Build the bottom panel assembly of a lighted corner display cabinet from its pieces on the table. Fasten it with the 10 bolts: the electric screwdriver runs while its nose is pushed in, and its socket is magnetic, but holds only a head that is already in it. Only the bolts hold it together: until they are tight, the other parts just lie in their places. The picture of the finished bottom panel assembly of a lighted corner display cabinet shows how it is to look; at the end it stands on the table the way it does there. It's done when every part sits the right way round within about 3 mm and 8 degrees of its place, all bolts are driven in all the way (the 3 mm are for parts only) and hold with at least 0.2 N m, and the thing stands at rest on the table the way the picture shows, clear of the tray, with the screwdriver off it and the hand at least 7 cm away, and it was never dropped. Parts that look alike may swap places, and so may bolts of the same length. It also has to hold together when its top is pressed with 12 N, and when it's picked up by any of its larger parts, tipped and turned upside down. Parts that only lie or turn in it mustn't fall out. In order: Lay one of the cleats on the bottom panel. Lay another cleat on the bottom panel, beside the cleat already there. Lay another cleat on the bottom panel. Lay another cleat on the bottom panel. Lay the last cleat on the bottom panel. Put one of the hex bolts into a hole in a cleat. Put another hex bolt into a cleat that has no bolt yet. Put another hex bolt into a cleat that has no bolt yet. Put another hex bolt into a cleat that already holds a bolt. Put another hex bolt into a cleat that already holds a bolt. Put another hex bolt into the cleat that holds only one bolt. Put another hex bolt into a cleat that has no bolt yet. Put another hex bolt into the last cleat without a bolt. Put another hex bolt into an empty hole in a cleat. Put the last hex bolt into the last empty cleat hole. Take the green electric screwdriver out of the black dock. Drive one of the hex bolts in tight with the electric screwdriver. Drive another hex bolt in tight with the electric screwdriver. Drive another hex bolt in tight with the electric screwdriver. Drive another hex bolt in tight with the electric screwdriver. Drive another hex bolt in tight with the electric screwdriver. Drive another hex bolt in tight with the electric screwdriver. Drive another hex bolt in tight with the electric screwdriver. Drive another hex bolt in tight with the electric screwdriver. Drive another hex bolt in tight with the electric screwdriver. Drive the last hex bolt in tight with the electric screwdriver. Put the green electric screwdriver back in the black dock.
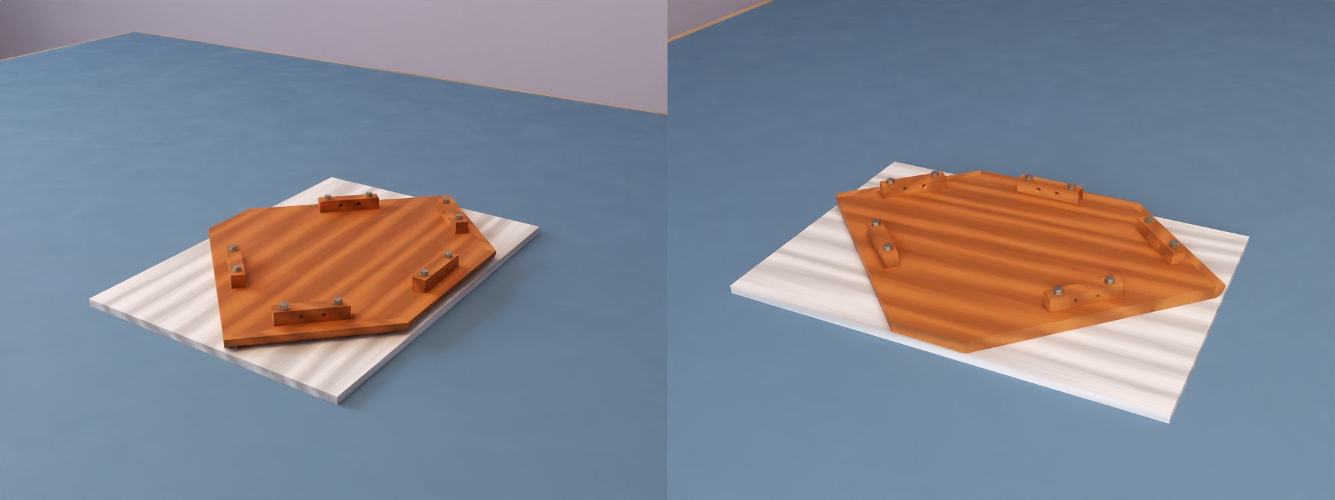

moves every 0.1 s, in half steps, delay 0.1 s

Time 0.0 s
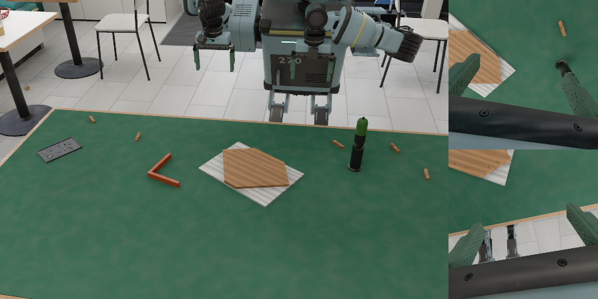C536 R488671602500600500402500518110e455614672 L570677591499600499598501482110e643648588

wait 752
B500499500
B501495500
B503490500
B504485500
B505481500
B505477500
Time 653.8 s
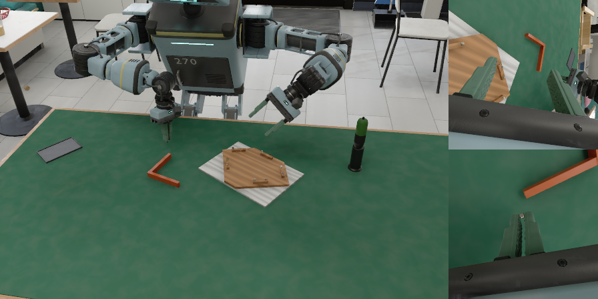C536 R444733586498598483436486425006e372666621 L522695547424561480436433538069e600665626

R608500495488504478500e554518479
R611498492488506478500
R611498492486506479500
R611500494486504479500e565520486
R608502495488504478500
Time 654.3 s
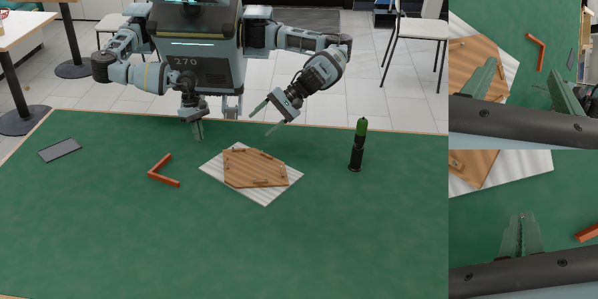C536 R474733585517594471430491430006e388671615 L522695547424561480436433538069e600666626

R608502495488504478500
R606504497488504478500e566526497
R601504497488504478500
R585508497489504482500
R564512495492502485500
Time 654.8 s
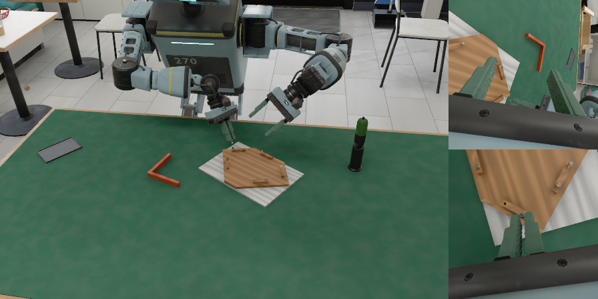C536 R503734584534586460426498433006e407678613 L522695547424561480436433538069e600665626

R539518497495502490500
R517522499
R506518500e506506502
R500514500
hold
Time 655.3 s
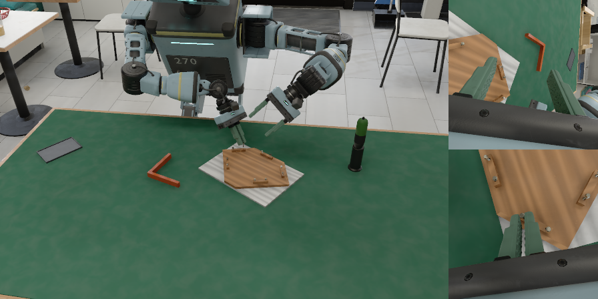C536 R511738583538582457425500434006e414683615 L522695547424562480436433538069e600665626

hold
hold
R500500500
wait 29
R500502500
hold
R500504500
R502506501
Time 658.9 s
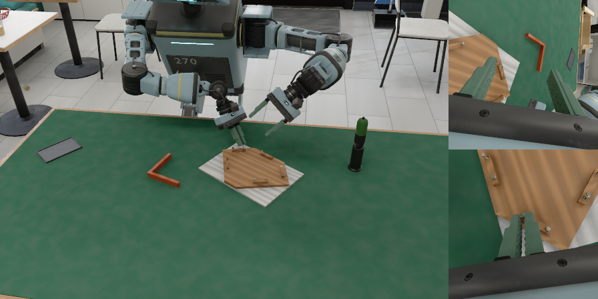C536 R511739583538582457425500434006e414683615 L522695547424561480436433538069e600665626

R502506501
R500506500
hold
hold
hold
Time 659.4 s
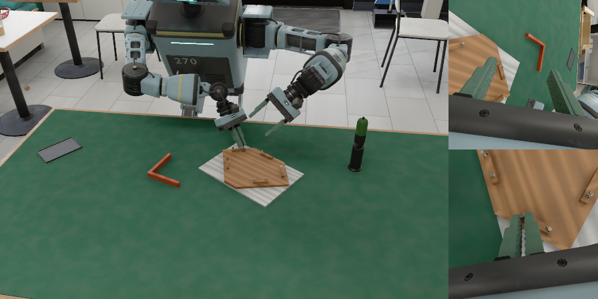C536 R511741583538582457425500434006e414684615 L522695547424561480436433538069e600665626

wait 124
R500502500
hold
R500504500
R500506500500500500514
R500504500500500500509
hold
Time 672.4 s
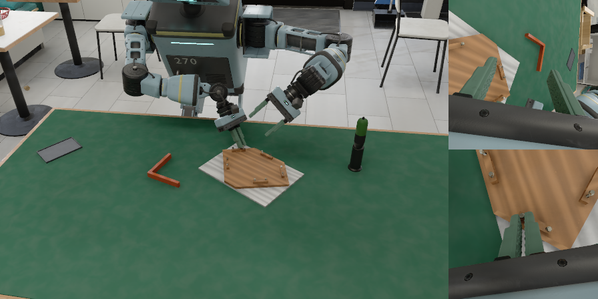C536 R511741583538582457425500434010e414685615 L522695547424561480436433538069e600665626

hold
hold
R499496502 L508498502501500498500
R497488503 L520494504502498494500
R490478505 L544488505506496487500
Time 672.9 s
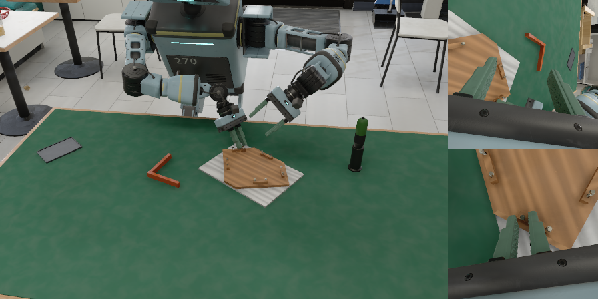C536 R511741583538582457425500434015e414685615 L523695547424562480436433538069e600665626

R481468507 L567482506508494481503
R462462509501500502500e462470493 L587478510509492476500
R442460512505500504500 L600476516511492472496
R424460515505500504500 L607480518511492470500
R410462514506500506500e417466504 L608484516511490470497
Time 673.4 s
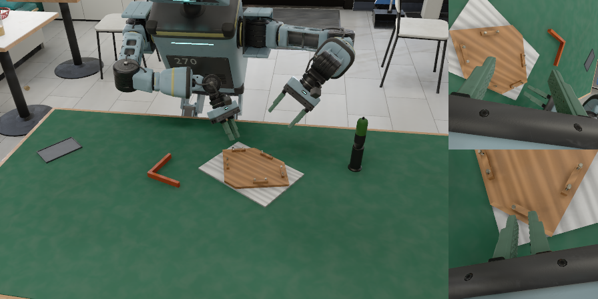C536 R502732586537583458425500434015e406679614 L543690549438576481422444529069e603662631

R401466516506500506500 L611490513511488470500
R401468516506500506500 L614494512511490470500
R402474518508500507500e412472521 L615500512510490467500
R402474520508500507500 L615504514510488467500
R399476522508500507500 L614508516510488467500
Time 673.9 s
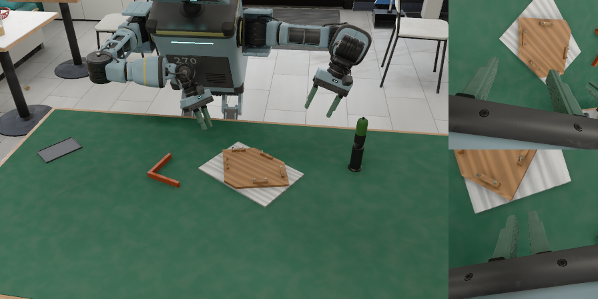C536 R476723590532587463425500434015e382671617 L573687553464592484407466515066e605659634

R400480520506500506500e412476540 L613510514508488467497
R400482520506500506500 L605516513506488468500
R398482519508500507500 L596526515504490472500
R397482517508500507500 L576536513505494478500
R395484514508500507500 L552546508503494484500
